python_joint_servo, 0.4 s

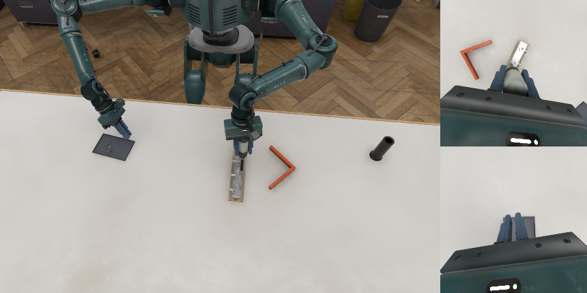R joints 99 66 -131 97 -59 28 -91, 487 -306 68, 33 47 -82, 93 0 37, 9. L joints 90 29 -90 80 76 -84 66, 588 158 200, 26 7 -96, 25 -97 0, 32. Torso joints 383. Base. Camera 1078 169 1035, -51 -9 -86, -12 99 -3
right.servo_j([1.720, 1.154, -2.294, 1.686, -1.031, 0.484, -1.580])
right.gripper.move(0.009)
left.servo_j([1.571, 0.511, -1.563, 1.402, 1.319, -1.470, 1.149])
left.gripper.move(0.032)
torso.move(0.383)
base.move(0.000, 0.000, 0.000)

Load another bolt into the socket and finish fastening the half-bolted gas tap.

right.servo_j([1.728, 1.109, -2.238, 1.595, -1.261, 0.722, -1.546])
right.gripper.move(0.010)
left.servo_j([1.587, 0.511, -1.567, 1.402, 1.332, -1.476, 1.147])
left.gripper.move(0.000)
torso.move(0.378)
